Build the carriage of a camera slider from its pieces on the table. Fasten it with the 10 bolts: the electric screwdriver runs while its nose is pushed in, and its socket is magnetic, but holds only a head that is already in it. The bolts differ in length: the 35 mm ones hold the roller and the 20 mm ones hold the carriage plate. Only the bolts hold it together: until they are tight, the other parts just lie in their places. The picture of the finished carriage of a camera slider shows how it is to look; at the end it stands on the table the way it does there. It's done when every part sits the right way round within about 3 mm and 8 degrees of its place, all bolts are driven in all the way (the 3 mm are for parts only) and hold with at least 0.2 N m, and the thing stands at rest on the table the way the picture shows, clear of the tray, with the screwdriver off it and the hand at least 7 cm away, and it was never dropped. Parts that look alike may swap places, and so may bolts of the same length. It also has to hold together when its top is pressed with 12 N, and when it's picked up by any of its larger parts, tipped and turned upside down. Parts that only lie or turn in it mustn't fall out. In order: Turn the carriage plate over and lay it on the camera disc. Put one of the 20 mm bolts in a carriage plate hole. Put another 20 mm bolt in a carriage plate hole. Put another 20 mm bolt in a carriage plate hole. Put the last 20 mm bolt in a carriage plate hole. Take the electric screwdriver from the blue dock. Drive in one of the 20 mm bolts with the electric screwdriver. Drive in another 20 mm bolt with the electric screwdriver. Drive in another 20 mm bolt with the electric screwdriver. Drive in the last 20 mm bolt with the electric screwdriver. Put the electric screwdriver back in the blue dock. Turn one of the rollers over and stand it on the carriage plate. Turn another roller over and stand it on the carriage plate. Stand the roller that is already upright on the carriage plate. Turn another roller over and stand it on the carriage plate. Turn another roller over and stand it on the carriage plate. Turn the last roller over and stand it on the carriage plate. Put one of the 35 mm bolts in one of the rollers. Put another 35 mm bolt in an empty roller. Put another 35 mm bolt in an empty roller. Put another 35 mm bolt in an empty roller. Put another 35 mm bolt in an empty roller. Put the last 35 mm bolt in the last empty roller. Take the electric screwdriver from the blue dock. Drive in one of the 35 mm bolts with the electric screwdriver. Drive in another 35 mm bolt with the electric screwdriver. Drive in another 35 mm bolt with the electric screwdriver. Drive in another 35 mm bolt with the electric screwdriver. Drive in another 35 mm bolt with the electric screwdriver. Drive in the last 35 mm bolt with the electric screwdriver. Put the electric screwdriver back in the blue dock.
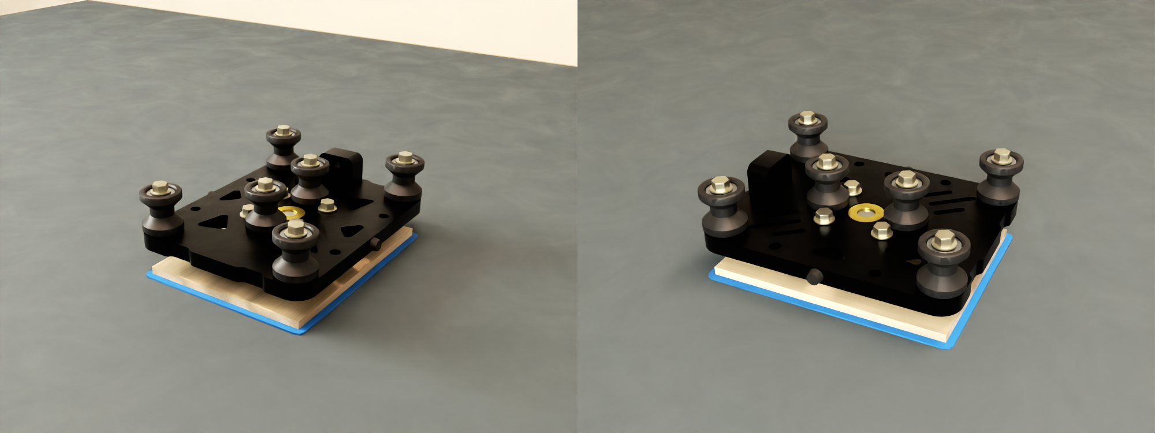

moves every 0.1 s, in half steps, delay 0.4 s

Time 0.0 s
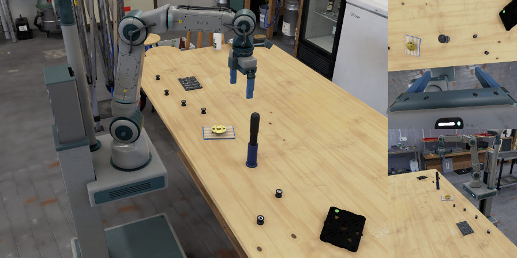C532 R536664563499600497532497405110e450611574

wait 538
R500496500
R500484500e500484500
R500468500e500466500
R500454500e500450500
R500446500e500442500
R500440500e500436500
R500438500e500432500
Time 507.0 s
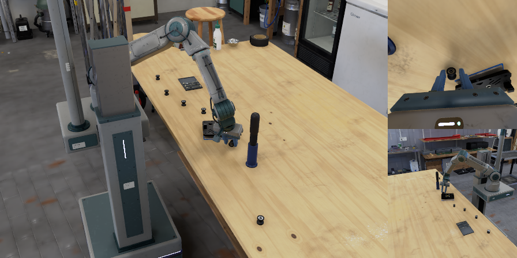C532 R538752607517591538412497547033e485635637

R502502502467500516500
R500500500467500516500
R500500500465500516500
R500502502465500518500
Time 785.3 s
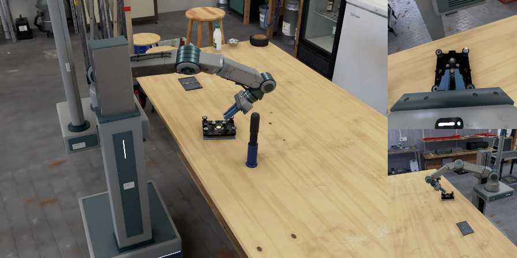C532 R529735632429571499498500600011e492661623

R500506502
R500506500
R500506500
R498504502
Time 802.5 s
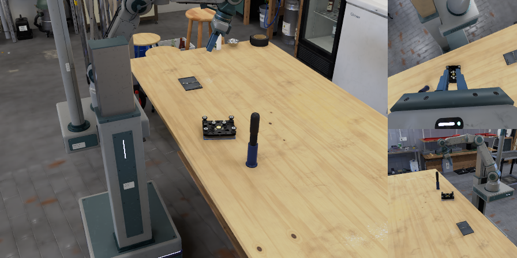C532 R511657634463593499499501600017e448601625

R540510456472510467500e478488507
R545504449468508462500
R551498445466506458500
R555490445465502454500
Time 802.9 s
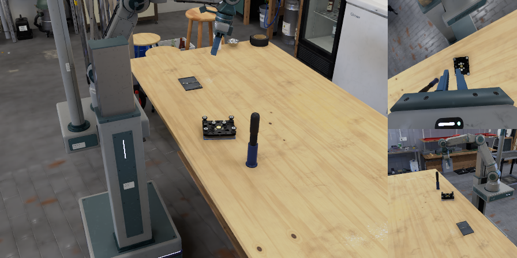C532 R516660628477596487506515599017e445600627

R559480447467498450500e467482514
R563470450467492446500
R564458458469488446500
R563452475473480445500
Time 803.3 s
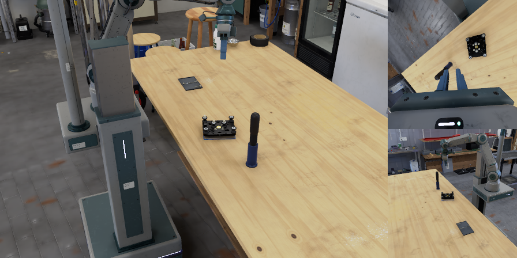C532 R526660618502594466518533592017e441597629

R560448491475474447500
R553448509479466451500
R544452532484458457500
R533462550488452463500
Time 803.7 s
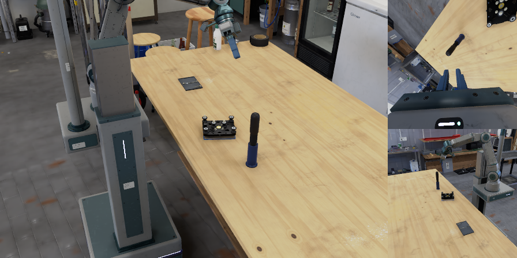C532 R539653608537576448528545585017e434593633

R520476569492448472500
R509490584493442482500
R501496596488434493500
R500498604476424503500
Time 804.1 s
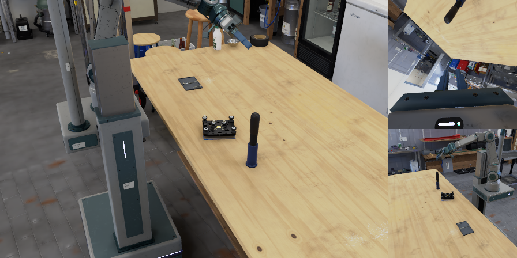C532 R550643611572551453521548585017e426590638

R500498610460416508500
R500496606444408509500
R491502597434404508500
R478516581428404510500e520504497
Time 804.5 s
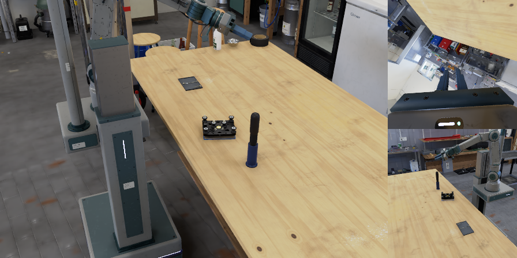C532 R553640629590541486489554584017e417588643

R465528562428406510500
R454538541429410514500
R445544513433418516500e520504501
R440544493439424519500
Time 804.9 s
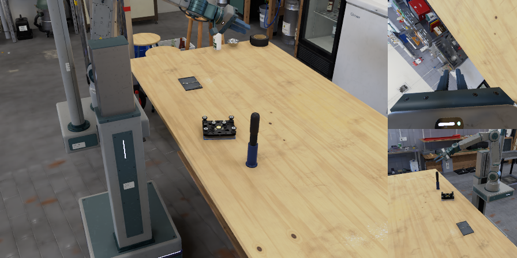C532 R553640652583550526444576533017e417588643

R437540481443430521500
R438534463447436523500
R439528453451442525500e518504507
R443520449455450526500
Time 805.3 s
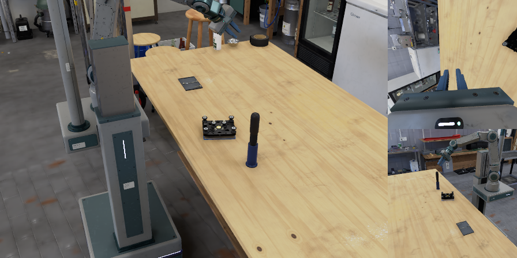C532 R545647660559571538438570465017e421589643

R449510451461456524500
R455504448467464524500
R461500452471470522500
R470498460475476519500
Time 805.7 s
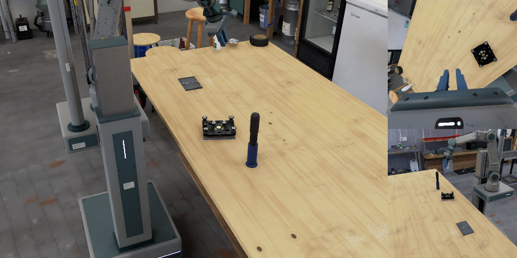C532 R531656655529592527457538418017e424589644

R474496469481482515500e509502510
R481494475487488511500
R487496487492492508500
R496498492496496504500
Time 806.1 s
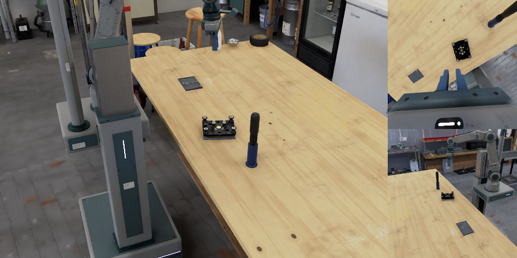C532 R519658644506600506480507402017e426590644

hold
hold
hold
R500500500
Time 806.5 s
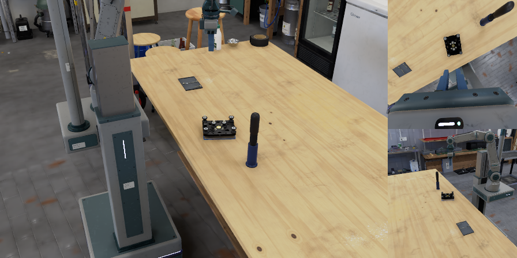C532 R515657640498600498487498401017e427590645

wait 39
R498504506500500502500
R497508514498498504500
R496518532498496506500
R495528550498496508500
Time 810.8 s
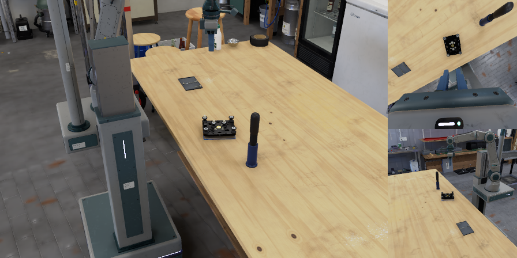C532 R515657640498600498488498401017e427590645

R494540566497494510500
R492548577495494512500
R491552585495492514500
R491554589495492514500
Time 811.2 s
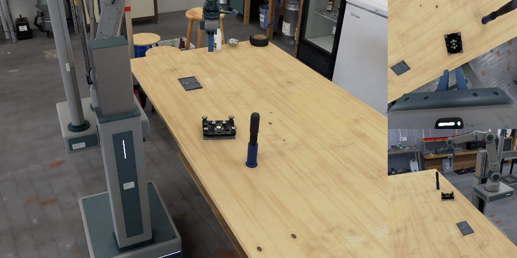C532 R515660644495600497490496401017e428590646

R491554587497492514500
R491556585497492514500
R491560583497492514500
R489562585497492514500
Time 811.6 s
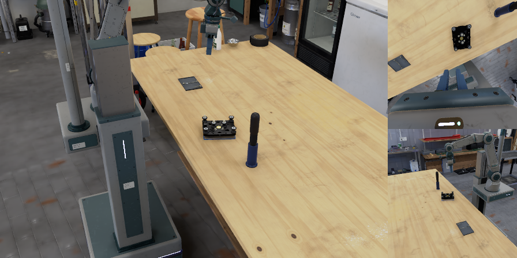C532 R513670661486599493495492400017e433592650

R489562585497494514500
R489560583495494514500e552534535
R490562581495492514500
R490564581497492512500
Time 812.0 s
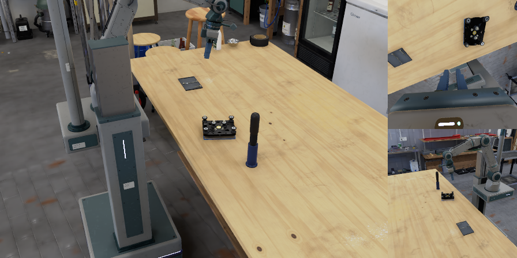C532 R511681676478597489501489401017e442596656

R491564583497492512500
R490564581497494512500
R492566579497494514500
R492566579497492514500
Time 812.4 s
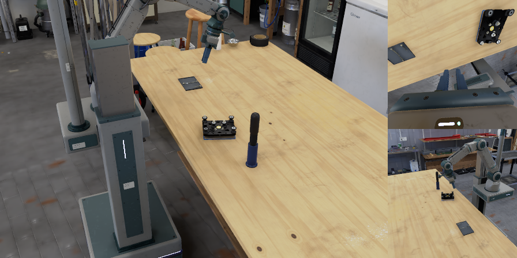C532 R508694693468594485507486401017e453603664

R490566579497492512500
R490566579497494512500
R490566577497494512500
R492568577497494512500e535588554
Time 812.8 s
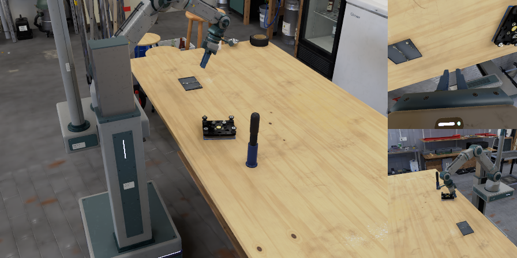C532 R506707710460590480513484402017e463614675

R492570575497492512500
R492570573497492512500
R492570569497494510500
R491568563499496510500
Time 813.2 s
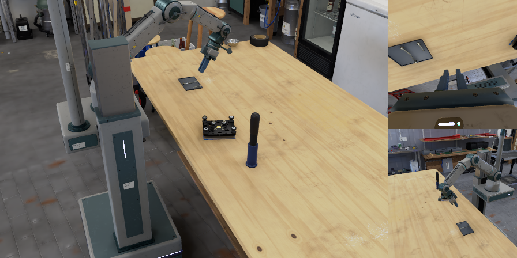C532 R504723729452584475521483404017e471630688

R495560548498496508500
R496552534
R497538520500498502500
R498524508
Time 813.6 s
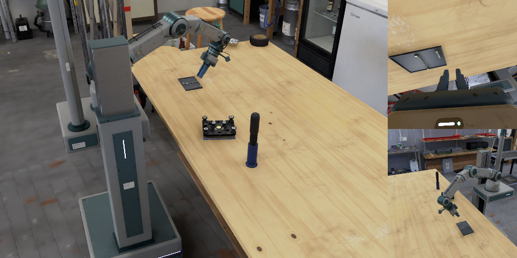C532 R502738744447579470527482405017e475651700

R500514502
hold
hold
hold
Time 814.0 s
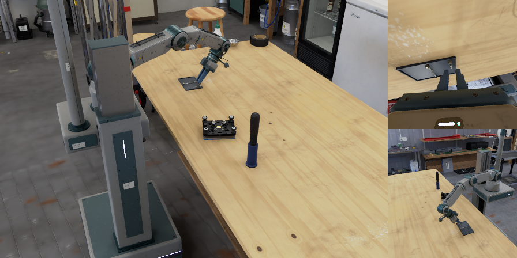C532 R501747750445577468529482406017e476668707

hold
hold
hold
hold
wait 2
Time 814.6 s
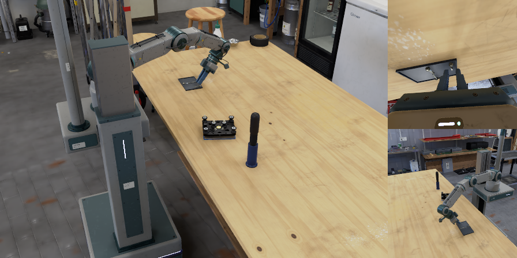C532 R501748750445577468530483406017e476670707

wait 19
R500502500
R500506500
R500512500
R500514500
R500514500
R500512500
R498508500
hold
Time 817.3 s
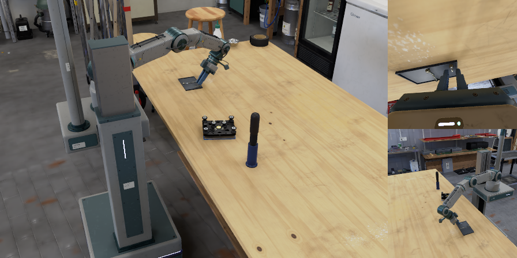C532 R501750750444577468530483406017e476671707

R500500500
R500500500500500500483
hold
hold
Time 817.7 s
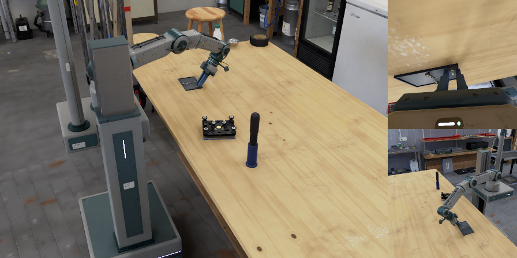C532 R501752750444577468530483406017e476673707

hold
hold
hold
hold
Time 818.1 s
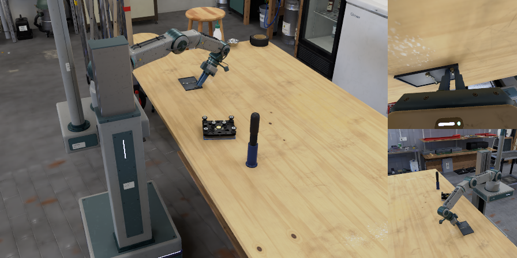C532 R501752750444577468530483406011e476673707

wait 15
R500496500
R500490500
R502480496
R504470492500502498500
R509464479498504492500
R514460465497508484500
R521460449497510478500
R526460434496514472500
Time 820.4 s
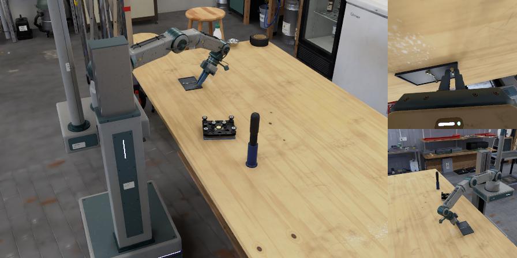C532 R501750750445577468530483406011e476671707

R530466426496516468500e485394453
R532470422496516468500
R532472420496516468500
R528476422496516466500
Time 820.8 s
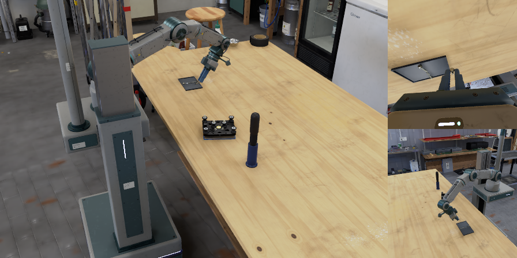C532 R504743743451582470523479405011e475655702

R526478422494516466500
R526480422494516466500
R528482424494516466500
R528482424496516466500
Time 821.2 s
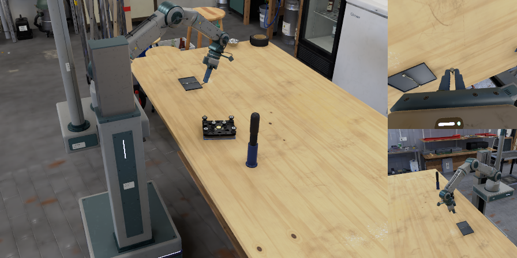C532 R512737727467590473506473404011e471635693

R528482424496516466500e469456476
R528482422496516466500
R526484422496518468500
R526486424494518468500
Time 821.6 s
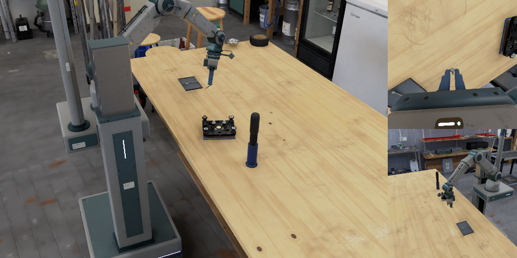C532 R518732711487595472488471405011e464621688

R526490424494516466500
R526490424494516466500
R524490425496516466500
R526494426496516466500
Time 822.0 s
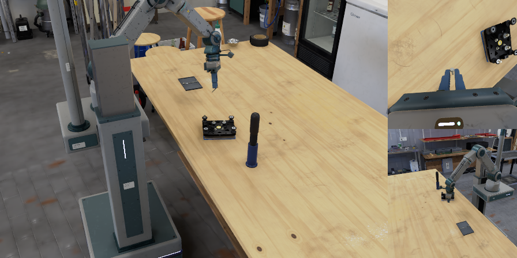C532 R524729697504596471472473408011e457613683

R526498424494516466500
R526500424494516466500
R526500426494516466500
R526504426494518466500
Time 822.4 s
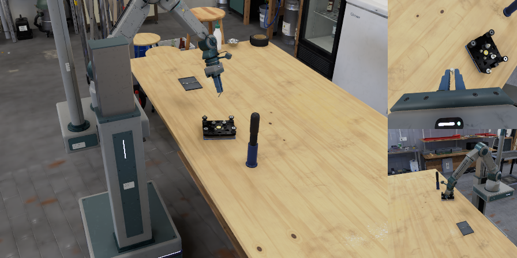C532 R529727681522591466455479413011e451610685

R522512433496516470500
R519518445497512474500
R514522459497508480500
R509526475497506488500
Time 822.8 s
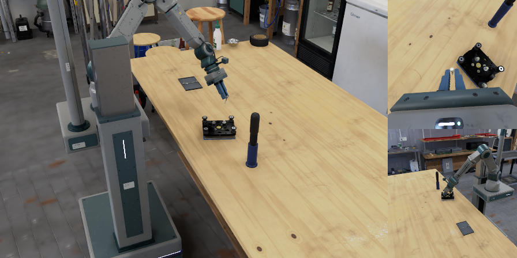C532 R536726663541582459440491421011e449614694

R505524488498504494500
R502520496
R500512500
hold
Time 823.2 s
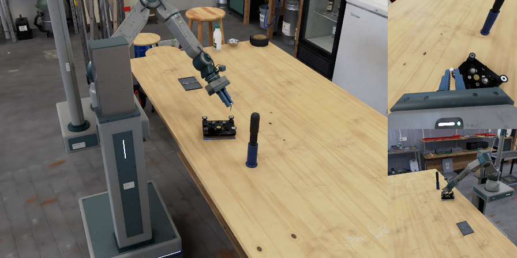C532 R540729651551572453432501427011e450627709

hold
hold
hold
hold
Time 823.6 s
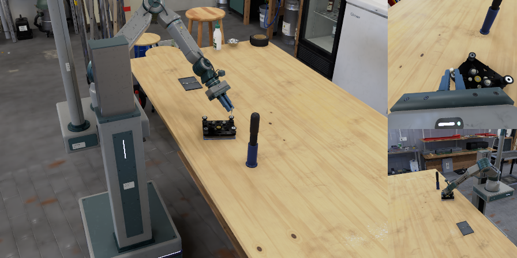C532 R541733649552571452430502428011e451634713

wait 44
R498502500
R498506498
R498510498
R498510498
R498508500
R500506500
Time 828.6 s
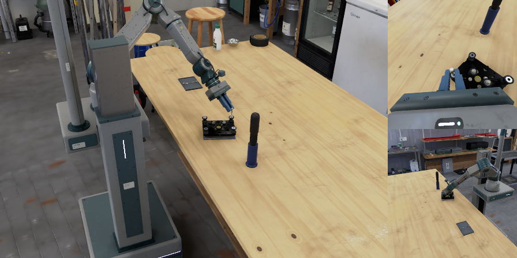C532 R541733649552571452430502428011e452634713

R500504500
R502504500
R500506500
R500506500
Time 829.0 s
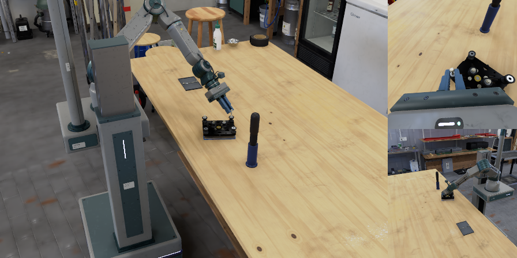C532 R540735649552571452430502428011e452636714

R500506500
R500504502
R498504502
R498504500
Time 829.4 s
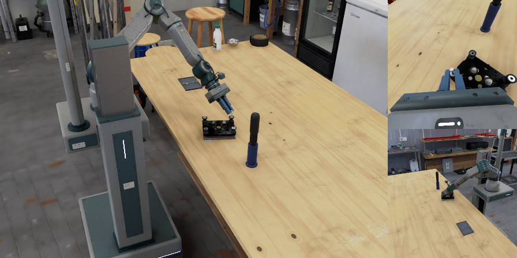C532 R541736649552571452430502428011e453637714

R498506498
R500506498
R500504498
R500504498
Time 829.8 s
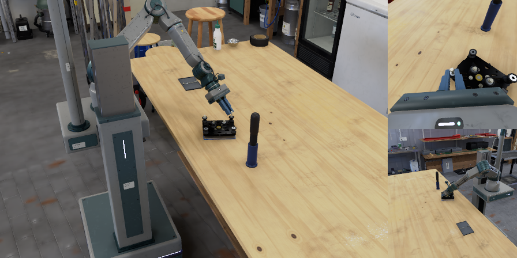C532 R541737649552571452430502428011e453638715

R500506500
R500506502
hold
R500502500
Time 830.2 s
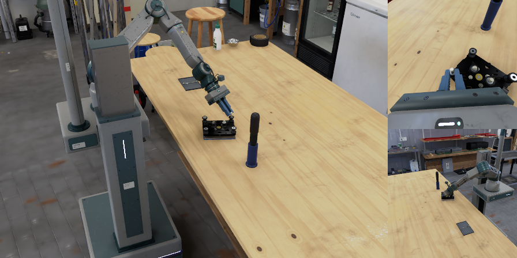C532 R540738649552571452430502428011e453639715

hold
hold
hold
Re504494494
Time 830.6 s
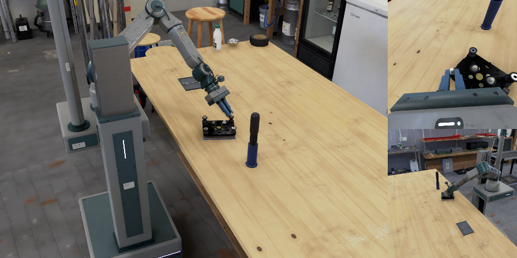C532 R540739649552571452430502428011e453640716

hold
hold
hold
hold
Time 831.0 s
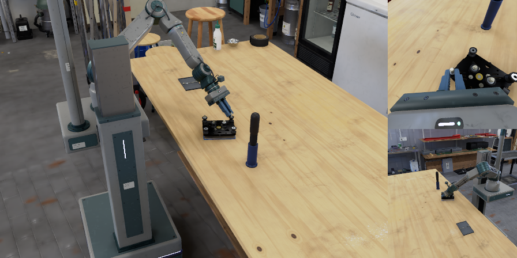C532 R540739649552571452430502428011e453640716

hold
R502500500
R502496500
R502496500
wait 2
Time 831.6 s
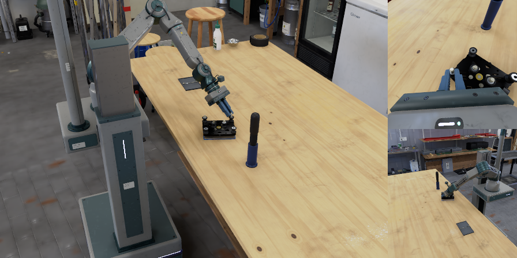C532 R540739649552571452430502428011e454639715

R500500500
hold
hold
hold
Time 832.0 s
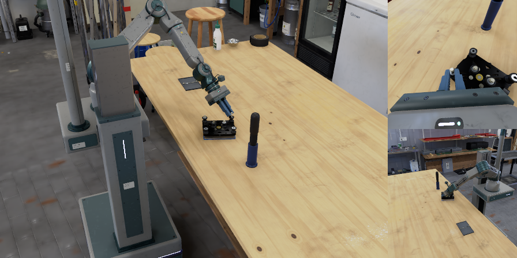C532 R541739649552571452430502428011e454639715

hold
hold
hold
hold
R500500500500500500514
R500500500500500500506
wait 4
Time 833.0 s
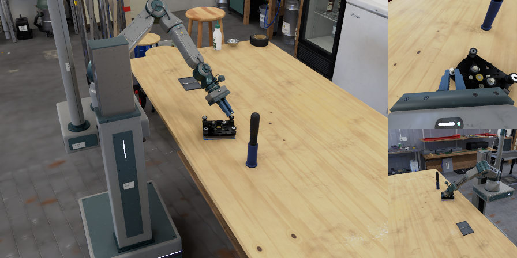C532 R541739649552571452430502428024e454639715

hold
hold
hold
hold
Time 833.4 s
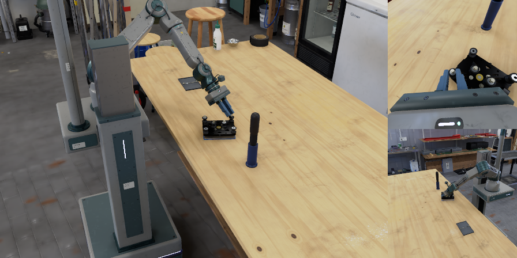C532 R541739649552571452430502428017e454639715

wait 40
R500500500500500498509
hold
R500502500500500500511
R504506496
R508510492
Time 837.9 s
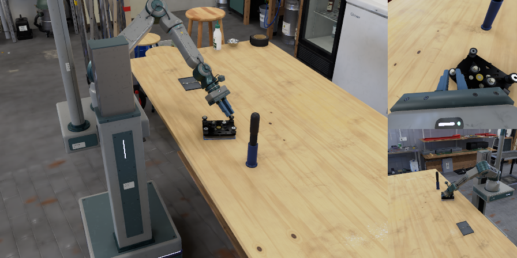C532 R541739649552571452430502428017e454639715

R508510492
R506508492
R504506496
hold
